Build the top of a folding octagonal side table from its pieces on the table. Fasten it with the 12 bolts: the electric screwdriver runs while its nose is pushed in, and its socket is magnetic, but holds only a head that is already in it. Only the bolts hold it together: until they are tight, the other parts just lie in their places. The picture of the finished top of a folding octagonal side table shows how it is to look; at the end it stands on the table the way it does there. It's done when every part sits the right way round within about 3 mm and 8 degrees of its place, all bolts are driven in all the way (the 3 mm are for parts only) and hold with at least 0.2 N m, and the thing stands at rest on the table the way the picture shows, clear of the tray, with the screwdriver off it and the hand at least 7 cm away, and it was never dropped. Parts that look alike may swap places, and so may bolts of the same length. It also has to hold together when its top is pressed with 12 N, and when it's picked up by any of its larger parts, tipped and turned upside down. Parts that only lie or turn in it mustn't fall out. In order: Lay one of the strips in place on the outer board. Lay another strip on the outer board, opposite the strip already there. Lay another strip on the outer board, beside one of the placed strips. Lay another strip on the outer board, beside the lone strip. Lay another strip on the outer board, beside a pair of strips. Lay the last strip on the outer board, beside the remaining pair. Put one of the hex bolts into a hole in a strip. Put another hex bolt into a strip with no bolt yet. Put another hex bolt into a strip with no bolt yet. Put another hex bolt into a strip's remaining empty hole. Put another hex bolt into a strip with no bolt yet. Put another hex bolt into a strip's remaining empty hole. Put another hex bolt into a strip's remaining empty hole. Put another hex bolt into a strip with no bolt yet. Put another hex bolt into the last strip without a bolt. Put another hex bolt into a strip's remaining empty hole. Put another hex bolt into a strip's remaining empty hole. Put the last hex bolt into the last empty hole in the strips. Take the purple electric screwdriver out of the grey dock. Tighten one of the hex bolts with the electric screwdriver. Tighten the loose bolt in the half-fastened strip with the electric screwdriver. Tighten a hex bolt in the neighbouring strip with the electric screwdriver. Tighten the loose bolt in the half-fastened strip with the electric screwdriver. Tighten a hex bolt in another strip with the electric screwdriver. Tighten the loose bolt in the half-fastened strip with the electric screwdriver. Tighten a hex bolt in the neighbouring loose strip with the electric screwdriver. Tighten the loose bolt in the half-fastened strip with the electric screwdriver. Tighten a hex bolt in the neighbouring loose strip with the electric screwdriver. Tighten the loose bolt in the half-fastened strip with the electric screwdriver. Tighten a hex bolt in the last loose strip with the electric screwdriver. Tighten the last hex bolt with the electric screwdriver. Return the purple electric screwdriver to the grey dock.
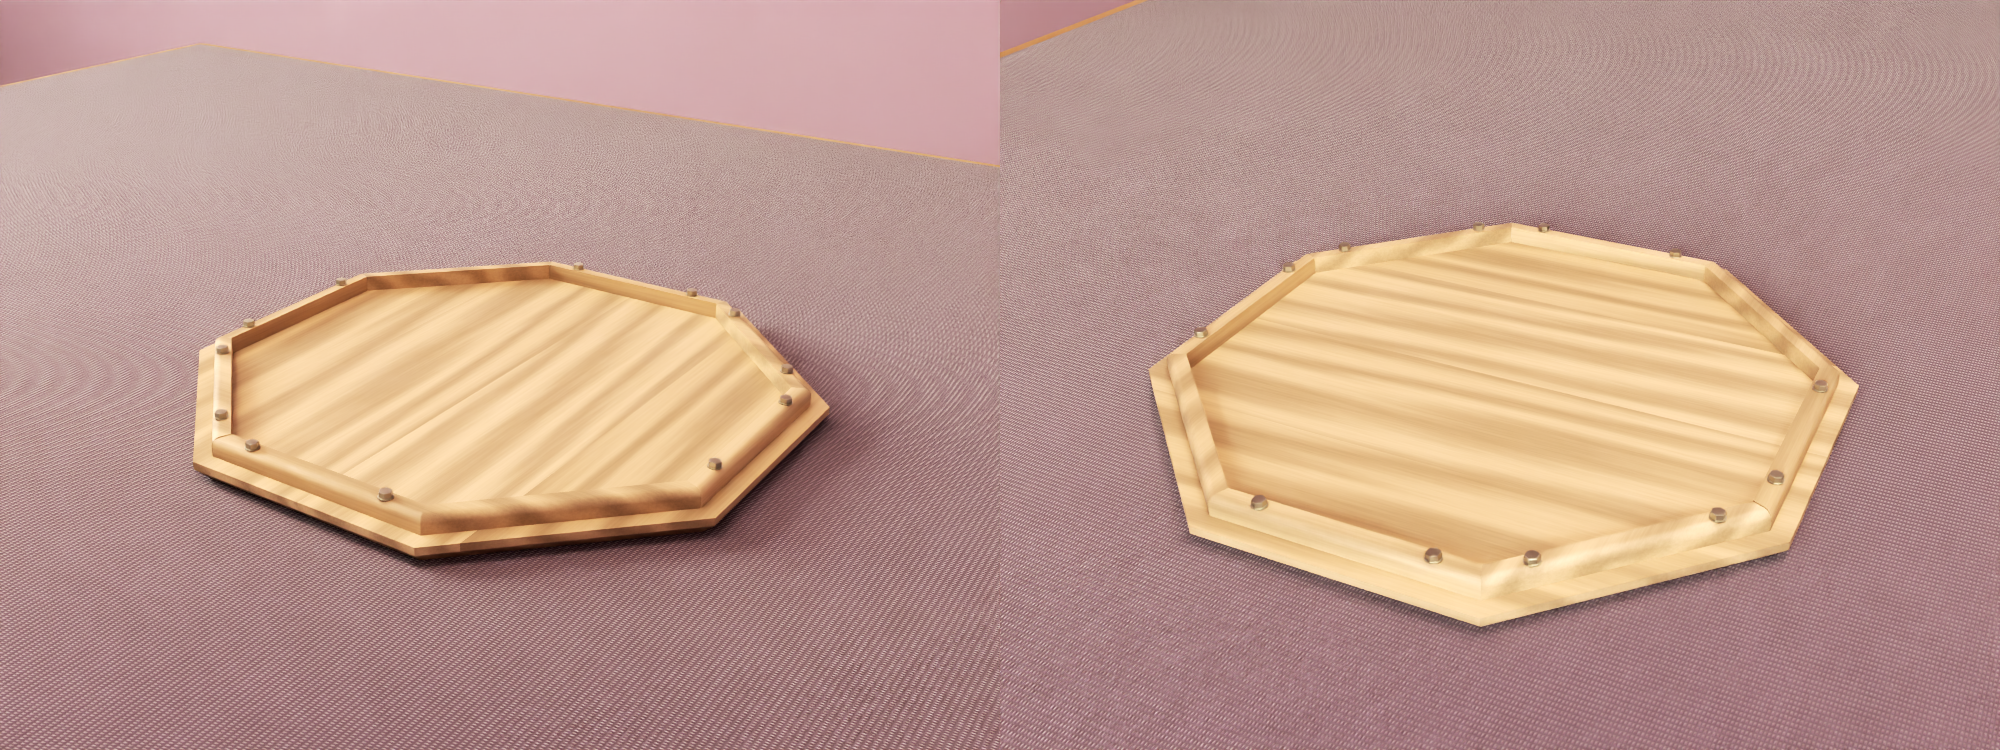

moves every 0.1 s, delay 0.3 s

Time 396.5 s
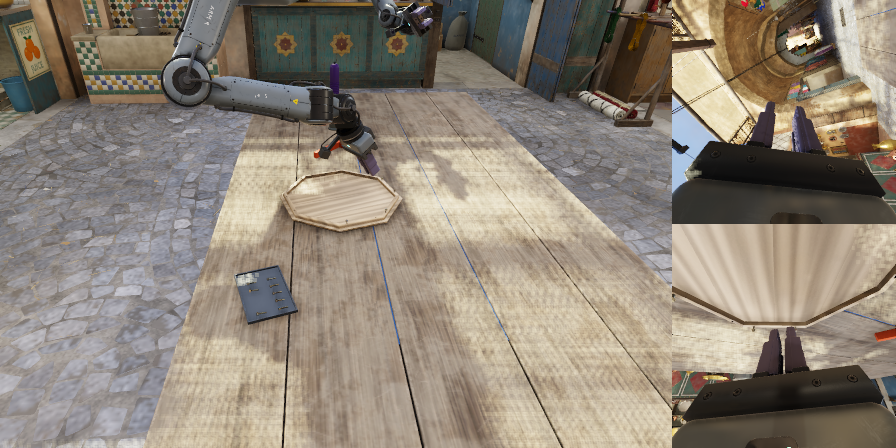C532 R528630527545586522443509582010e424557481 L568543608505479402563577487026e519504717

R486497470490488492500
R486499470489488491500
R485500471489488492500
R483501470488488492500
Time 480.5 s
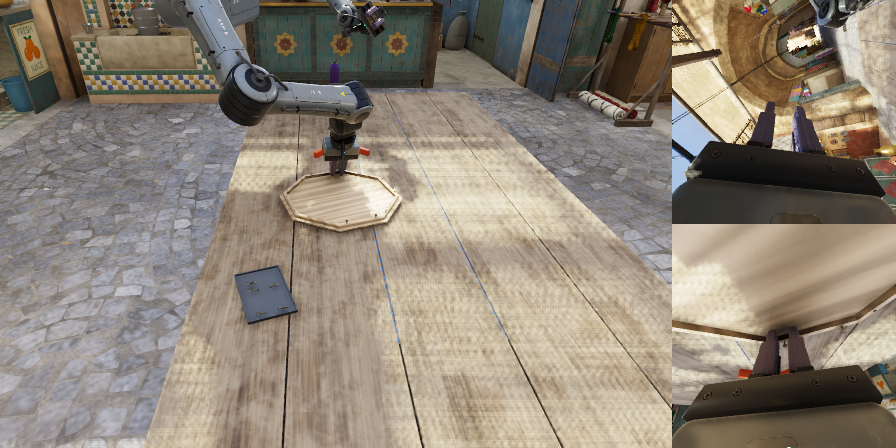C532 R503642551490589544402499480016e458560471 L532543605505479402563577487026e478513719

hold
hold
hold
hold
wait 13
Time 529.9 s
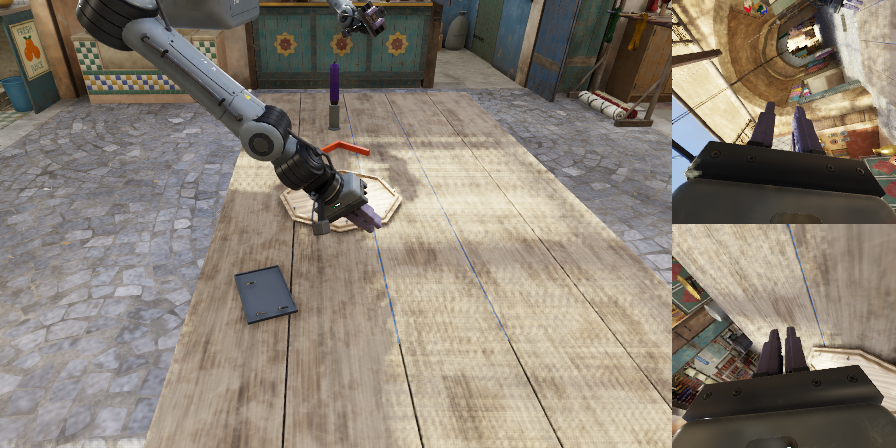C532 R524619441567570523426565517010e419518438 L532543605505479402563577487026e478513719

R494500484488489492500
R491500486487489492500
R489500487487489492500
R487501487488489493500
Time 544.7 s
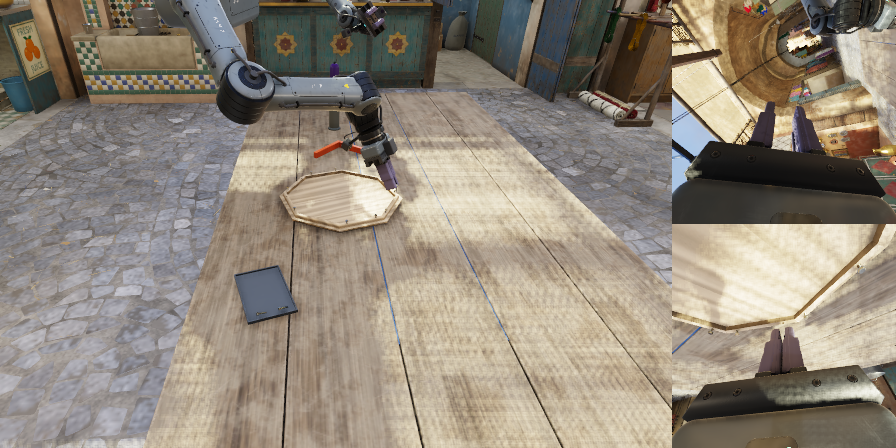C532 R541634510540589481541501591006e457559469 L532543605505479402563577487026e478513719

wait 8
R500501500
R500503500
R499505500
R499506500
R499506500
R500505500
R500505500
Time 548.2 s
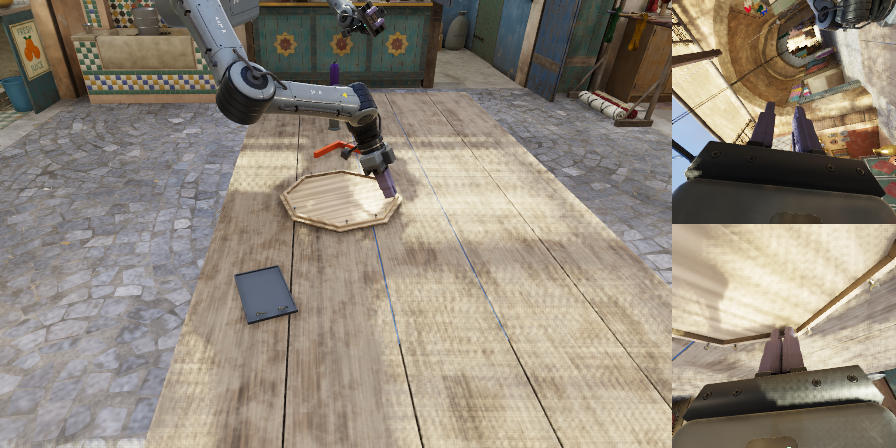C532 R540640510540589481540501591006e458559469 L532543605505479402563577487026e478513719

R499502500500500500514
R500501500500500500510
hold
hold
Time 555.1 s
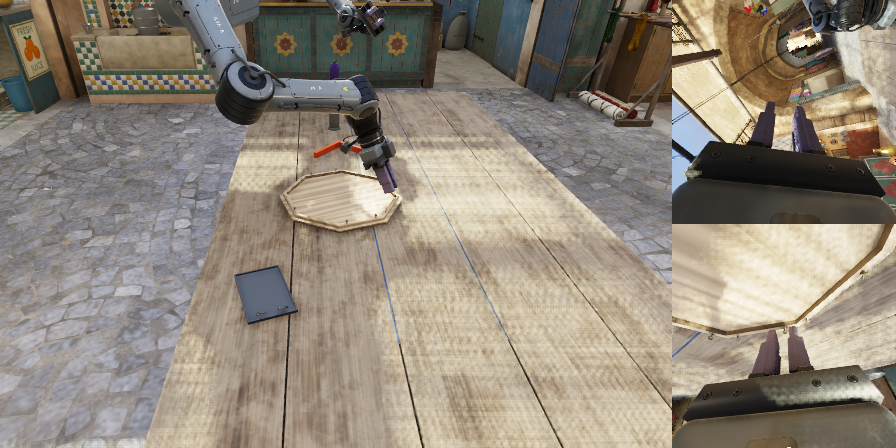C532 R540636510540589481541501591016e457559468 L532543605505479402563577487026e478513719

Re481520513
Re481519513
Re482518514
Re483516514
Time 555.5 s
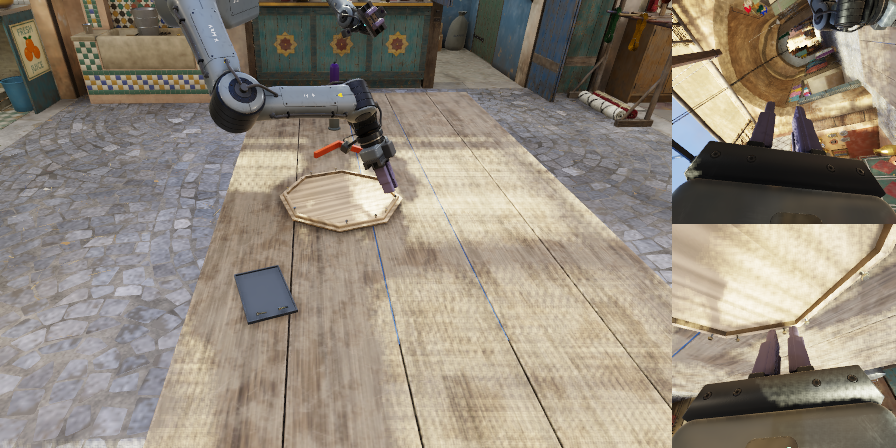C532 R540636511540590481540501591016e451566472 L532543605505479402563577487026e478513719

Re486512511
hold
hold
hold
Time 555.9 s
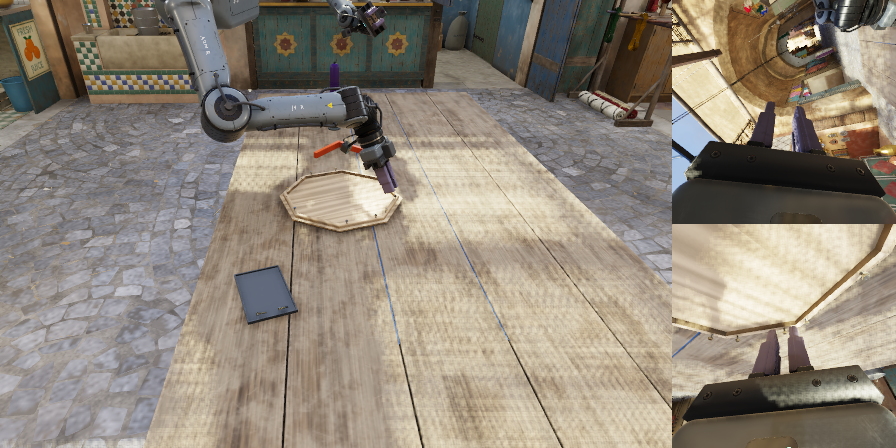C532 R540636510540590481540501591016e443574479 L532543605505479402563577487026e478513719

hold
hold
hold
hold
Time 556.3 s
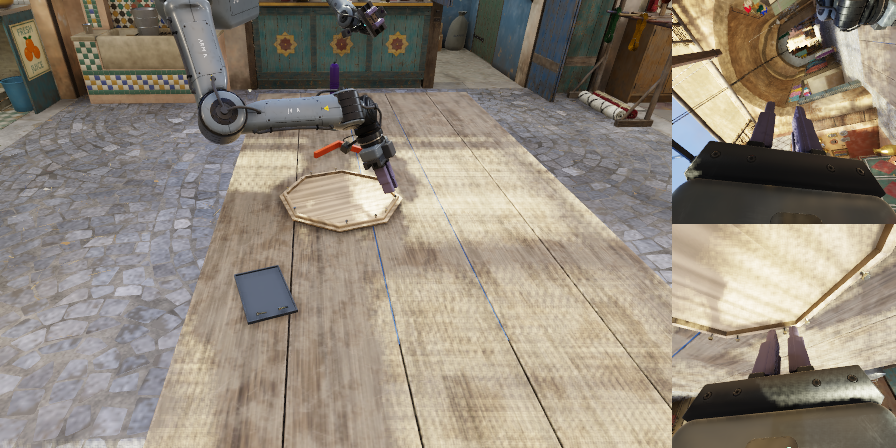C532 R540636510540589481541501591016e442575480 L532543605505479402563577487026e478513719

hold
R500500500500500500494
R498499497500498501500
R495497494499495501500
R491494489499490502504
R488492484499485504500
R486492482499483504500
R485492481499483503500
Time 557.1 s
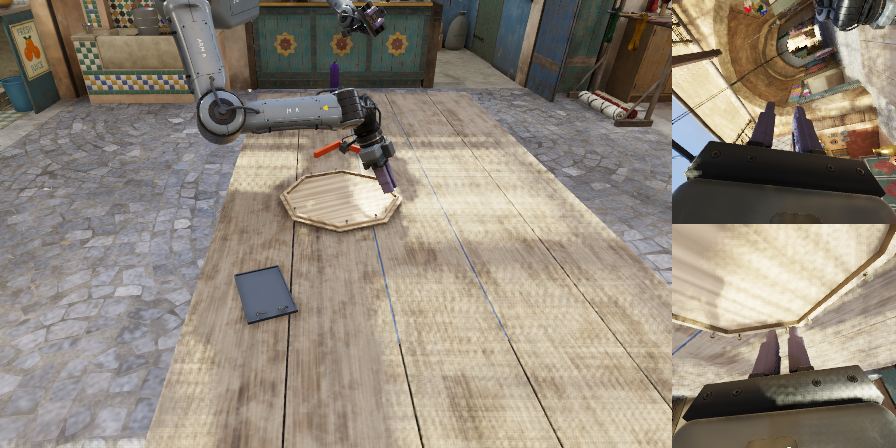C532 R539635509540590482537502593016e440575479 L532543605505479402563577487026e478513719

R484493480498482503500
R485493479498482502500
R486493479498482501500
R485495479498482501500
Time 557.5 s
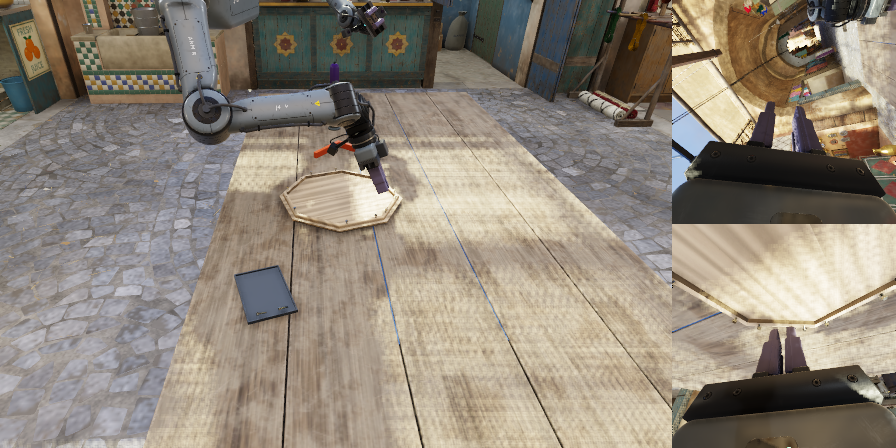C532 R533632502540591490513505599010e435572473 L532543605505479402563577487026e478513719

R486495479497482499500
R486496479497482498500
R486496479497482498500
R487496479496482497500
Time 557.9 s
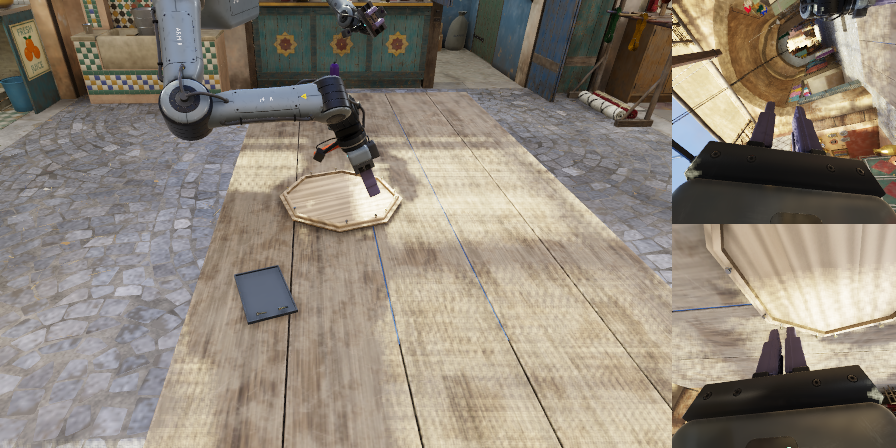C532 R526629493539592498485509598010e429565463 L532543605505479402563577487026e478513719

R486497480496482497500
R485498481496483496500
R486499480495483495500
R486501480494483495500
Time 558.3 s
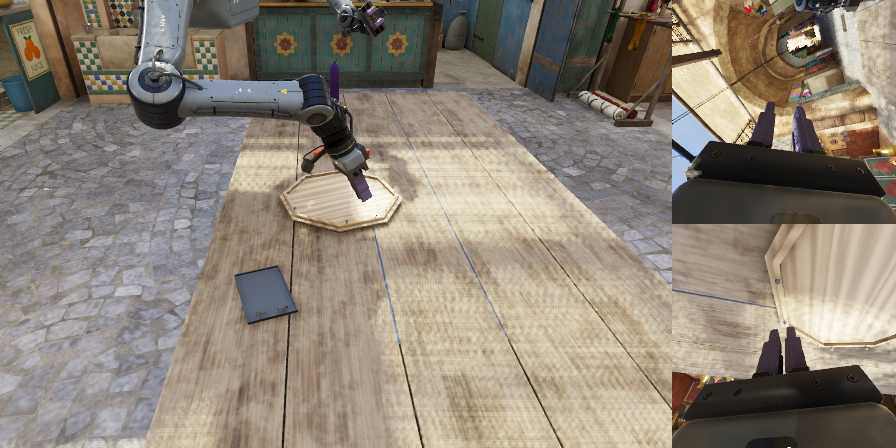C532 R520627483542591504458515590010e420555453 L532543605505479402563577487026e478513719

R487501480494484495500
R487501480494484495500
R487500480493484494500
R487500480493484494500
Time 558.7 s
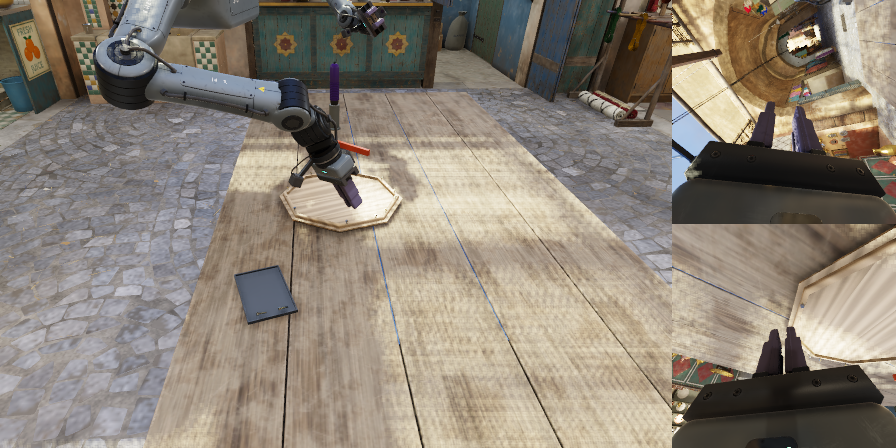C532 R514626475546588509437525574010e411543447 L532543605505479402563577487026e478513719

R487501480493484494500
R488502480492484493500
R488501481492485493500
R488501481492486494500
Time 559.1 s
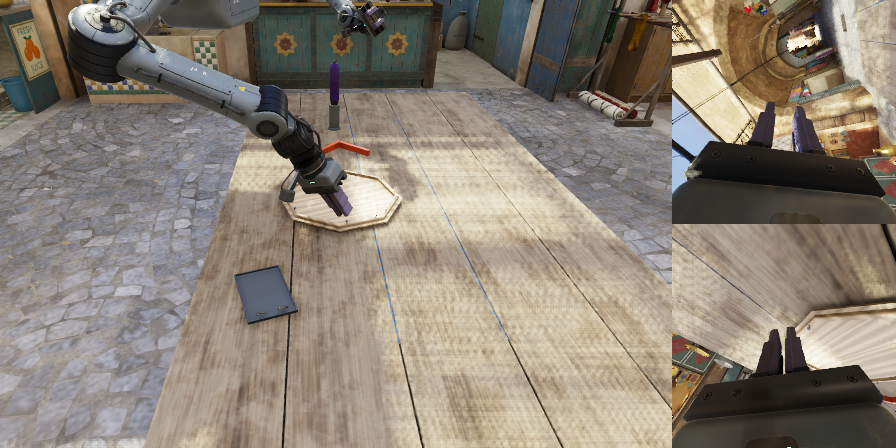C532 R508627466551585513424537553010e407530442 L532543605505479402563577487026e478513719

R489500481491486494500
R489500482491485493500
R489500482491485493500
R488500482490486493500
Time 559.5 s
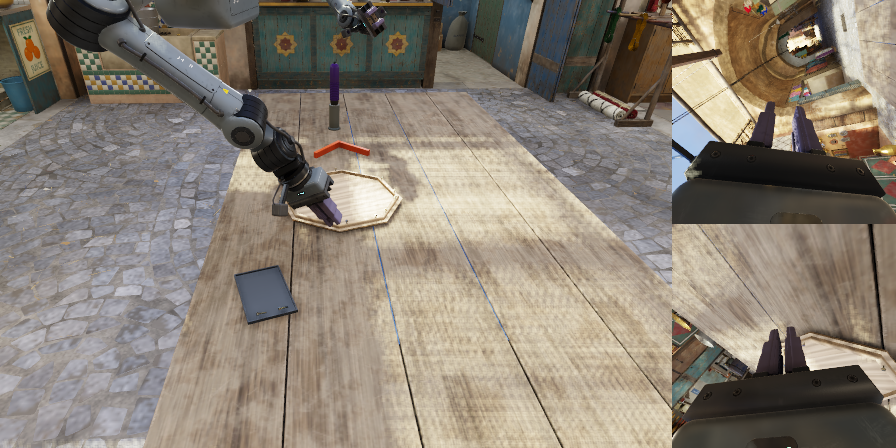C532 R503627457556582515418550528010e407517439 L532543605505479402563577487026e478513719

R489500483490487493500
R489501484490486493500
R489501483490486493500
R489500484490487493500
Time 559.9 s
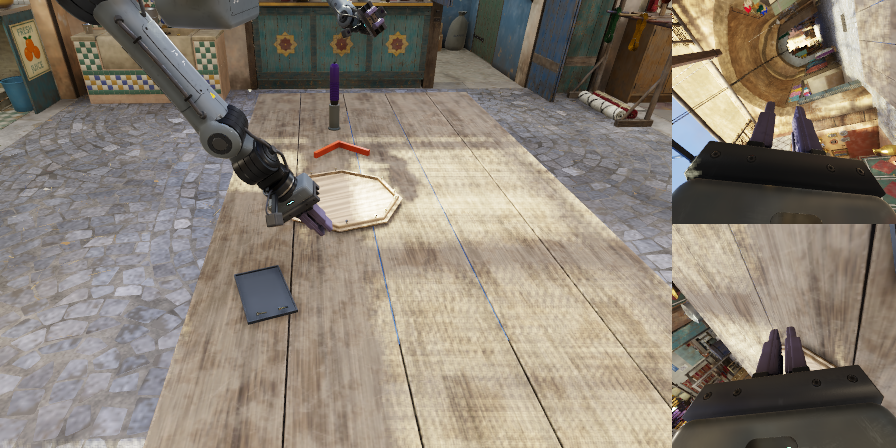C532 R498627449560578516421561501010e412508437 L532543605505479402563577487026e478513719

R490500484489487493500
R490500483489487493500
R489501484490487493500
R490501484489487493500
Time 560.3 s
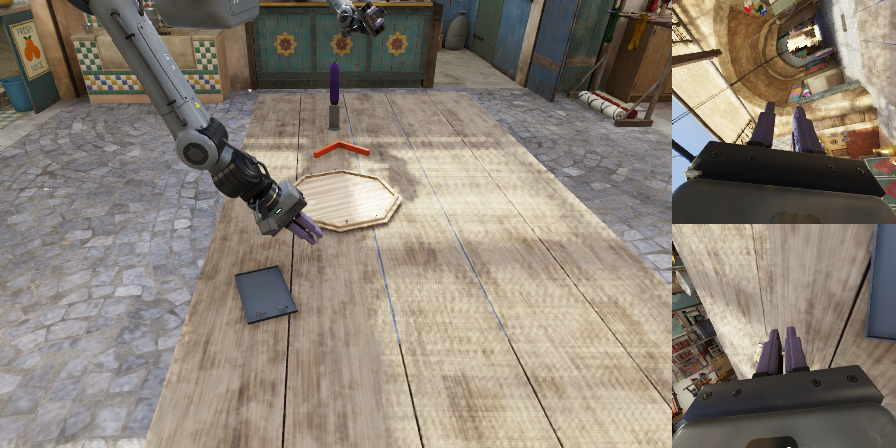C532 R493627442565574518430567475010e414505437 L532543605505479402563577487026e478513719

R490502484489487493500
R490503484489487493500
R490504484489487493500
R490503484488487493500
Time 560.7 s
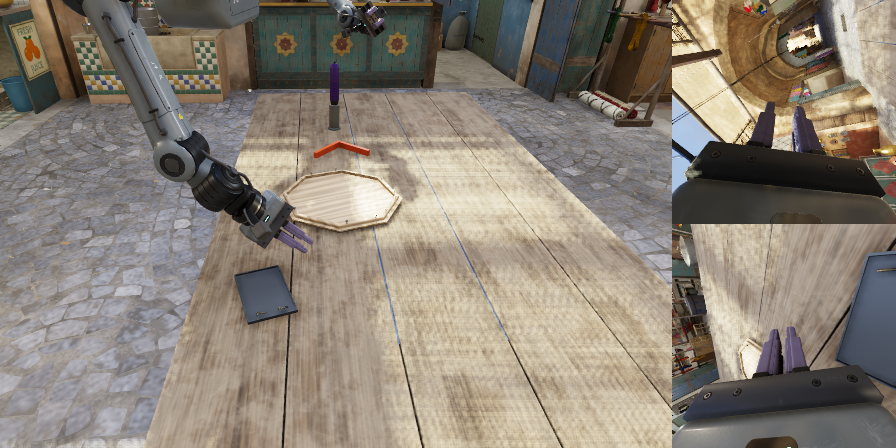C532 R488627435569570519445568451010e412507437 L532543605505479402563577487026e478513719

R490504485488488493500
R490505485488488494500
R490505486488488494500
R490505486489487493500
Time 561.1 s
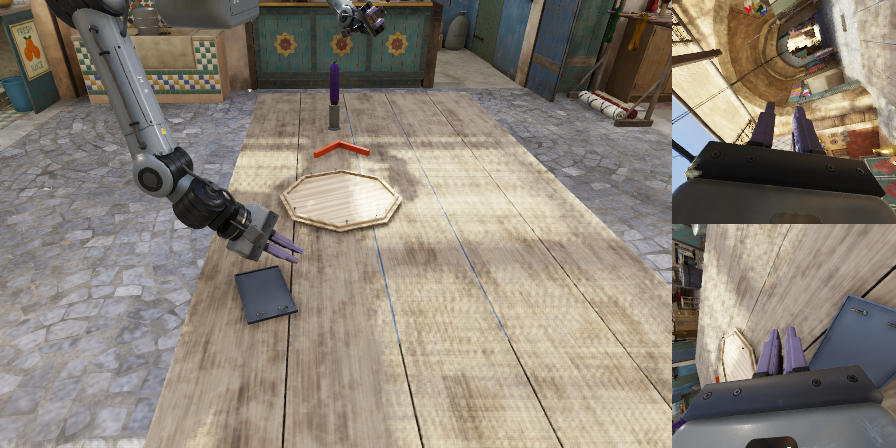C532 R484628427572566522465562430010e408512438 L532543605505479402563577487026e478513719

R490506486489487493500
R490506486488488493500
R490507486488488493500
R490507486488488494500
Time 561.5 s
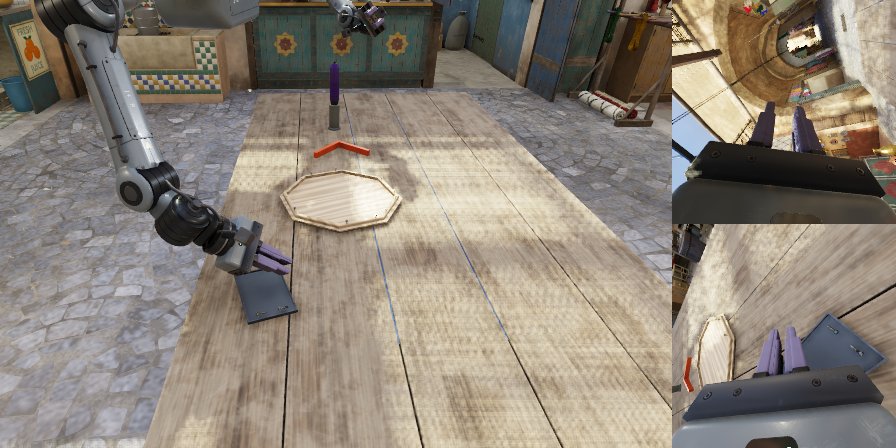C532 R479630421574563525486550415010e403519440 L532543605505479402563577487026e478513719

R490506486488488494500
R490505486488487493500
R490507487488487493500
R491508487489488494500
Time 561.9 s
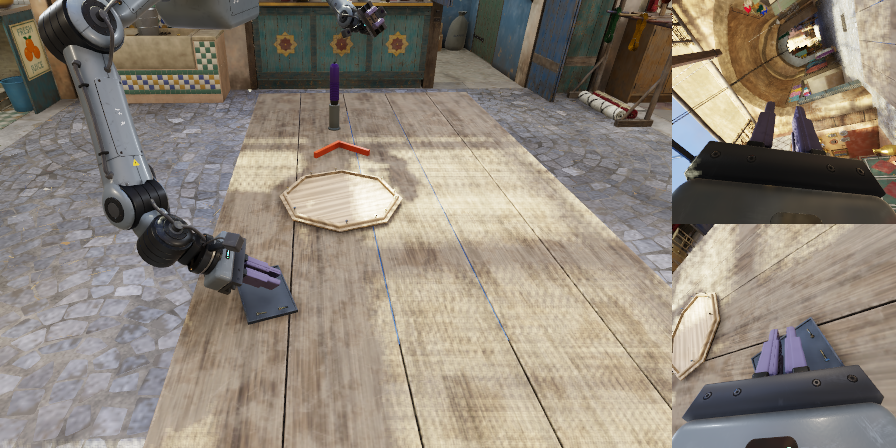C532 R475633415575560528508534406010e401527442 L532543605505479402563577487026e478513719

R491508487489489494500
R491508487489489494500
R493506490492492495500
R497503494495495497500
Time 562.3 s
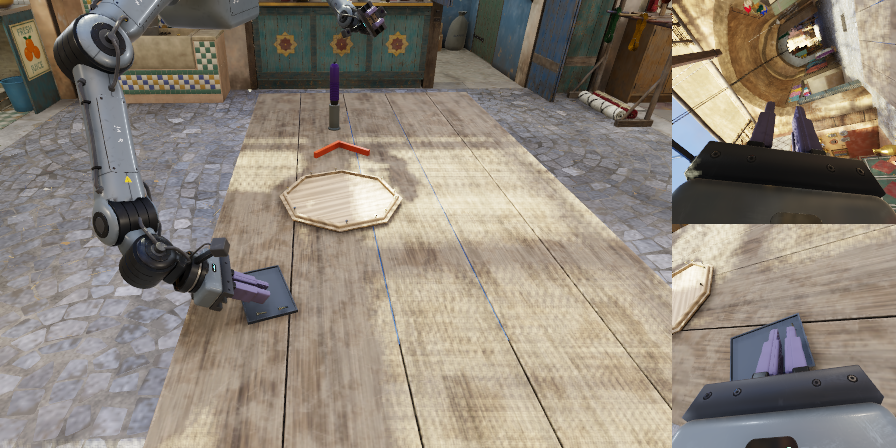C532 R470636409575557532529515405010e402536445 L532543605505479402563577487026e478513719

R499502497497497499500
R499500498
R499500499
hold
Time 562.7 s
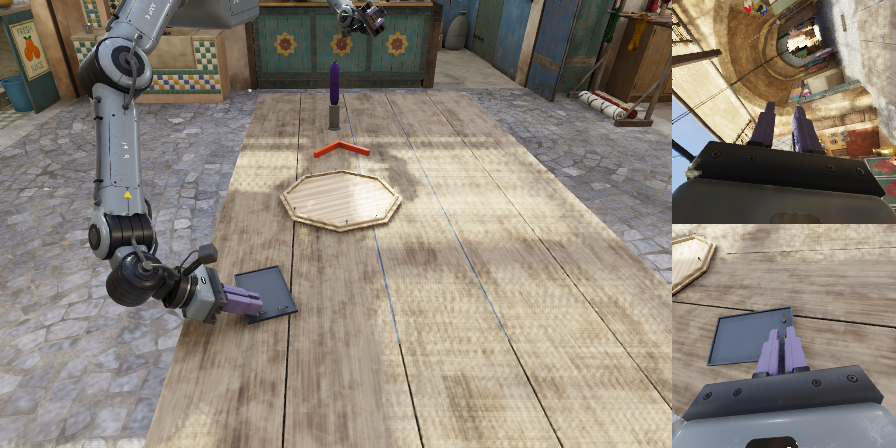C532 R467639405575556535541500409010e407545448 L532543605505479402563577487026e478513719

hold
hold
hold
hold
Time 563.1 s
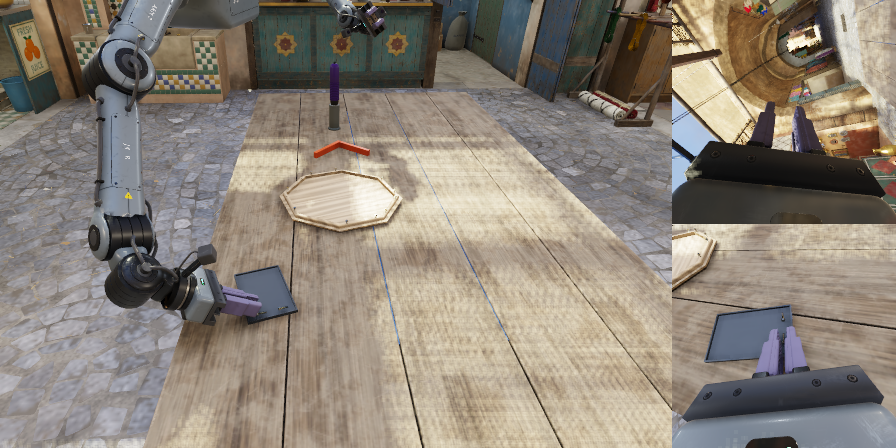C532 R467639404575556535542499409010e408546448 L532543605505479402563577487026e478513719

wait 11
R501500500
R503500501499500499500
R504500502
R504501503499500499500
R505501503
R505500502499500500500
R505500502498500500500
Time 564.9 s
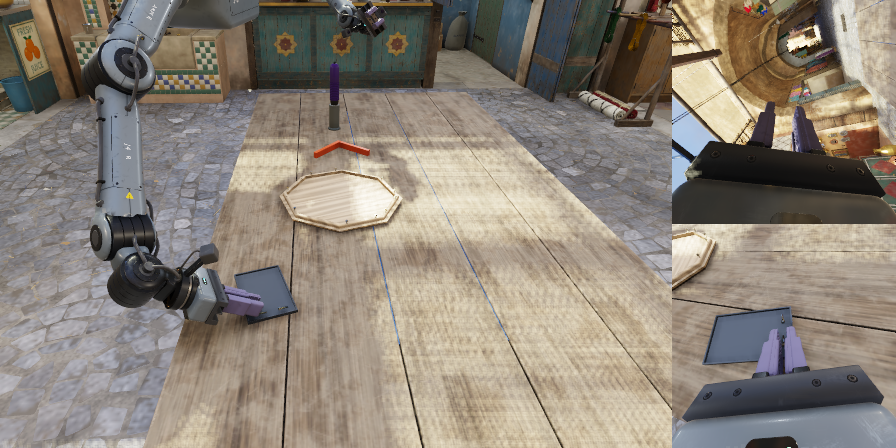C532 R468639405576556534542498409010e408545448 L532543605505479402563577487026e478513719

R505500502498500499500
R504501503
R505501503499500499500
R505500502
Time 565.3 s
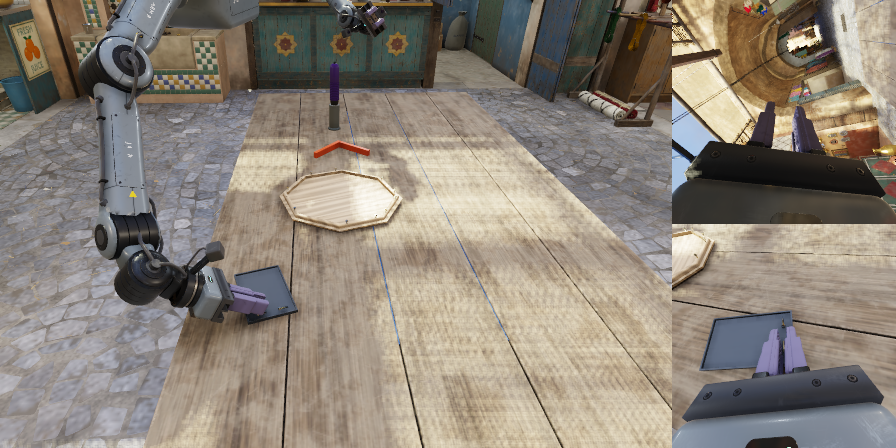C532 R470639406576556533542496409010e407544448 L532543605505479402563577487026e478513719

R504500502498499500500
R505501502
R505501502499500499500
R505500502
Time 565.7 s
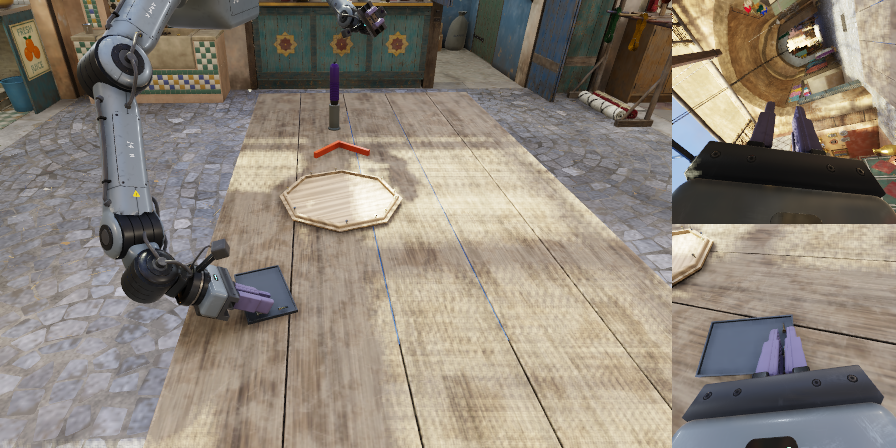C532 R472639407577556532542494410010e407544447 L532543605505479402563577487026e478513719

R504500503498500499500
R505500502
R505501502
R506501503499500499500
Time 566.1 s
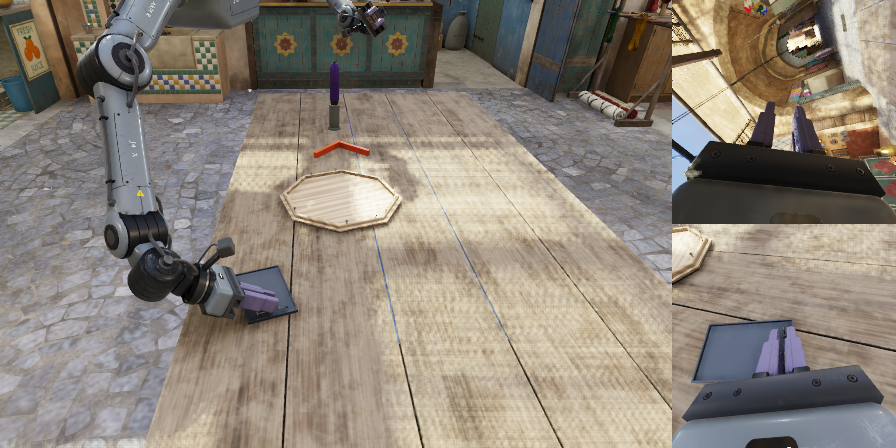C532 R475640408577556532543492410010e407543447 L532543605505479402563577487026e478513719

R505500503498500499500
R504500503
R504501502499500500500
R505502502499500499500
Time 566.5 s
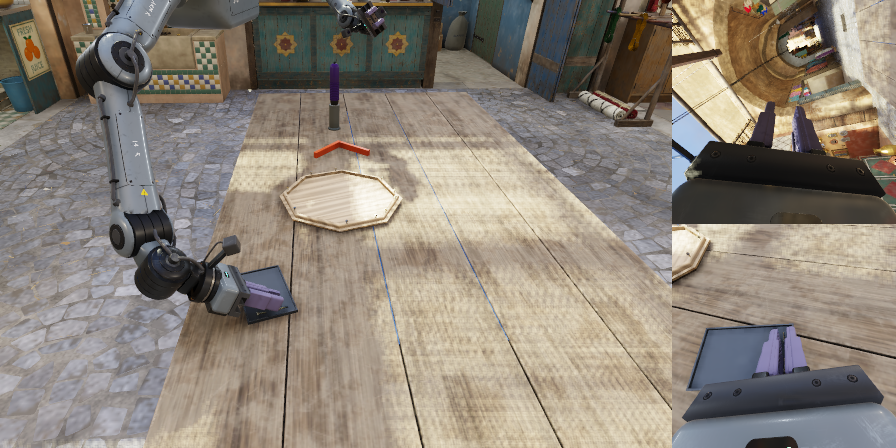C532 R477640409578555530543489410010e407543447 L532543605505479402563577487026e478513719

R503502501
R501503501
R500503501
R500502500
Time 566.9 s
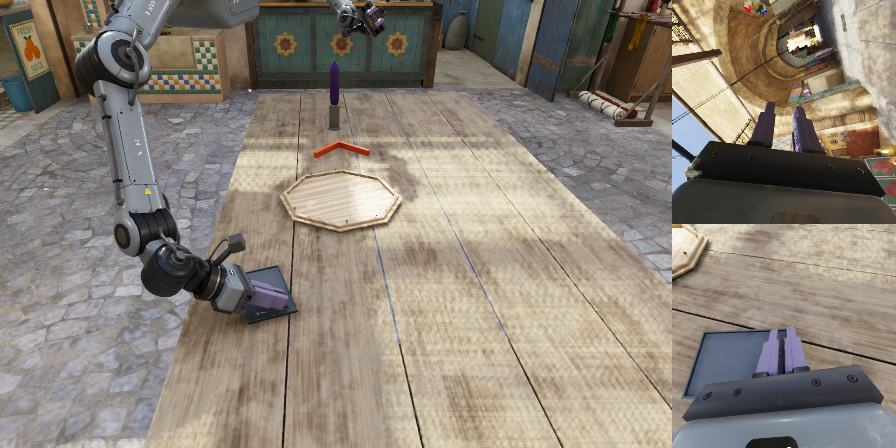C532 R479640410578555529543487410010e407542447 L532543605505479402563577487026e478513719

R500502500
R500502500
R500503500
R500503500
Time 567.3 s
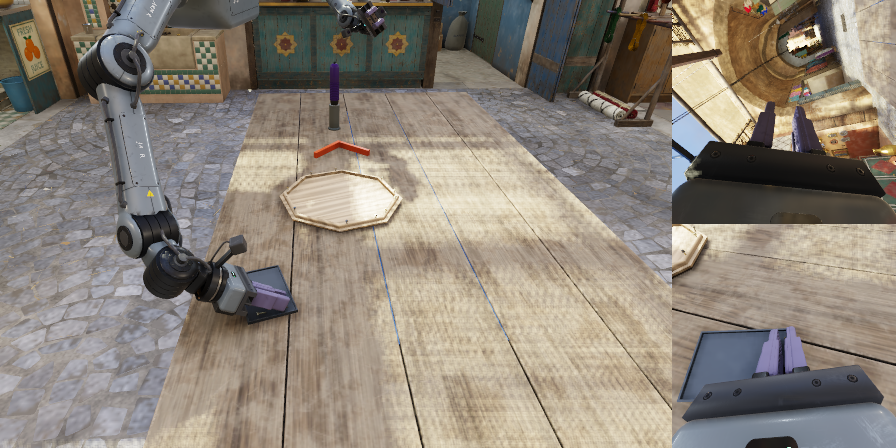C532 R479642410578555529543487410010e408543447 L532543605505479402563577487026e478513719

R500503500
R500500500
hold
hold
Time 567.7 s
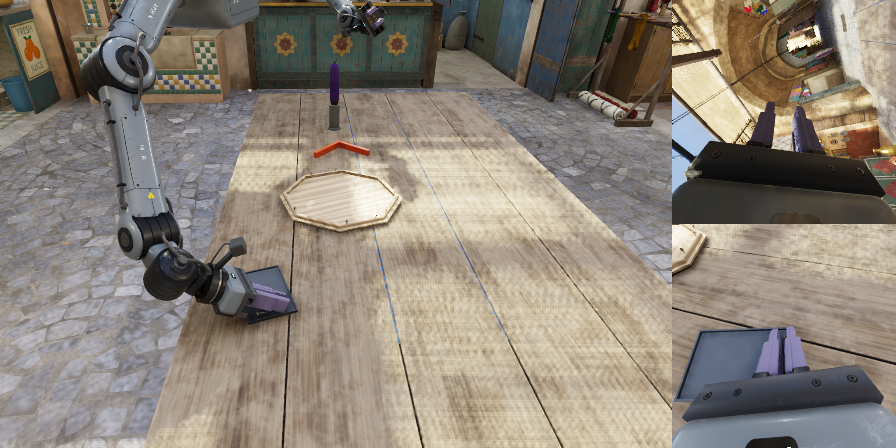C532 R479642410578555529543487411010e408544448 L532543605505479402563577487026e478513719

hold
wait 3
R500501500
hold
hold
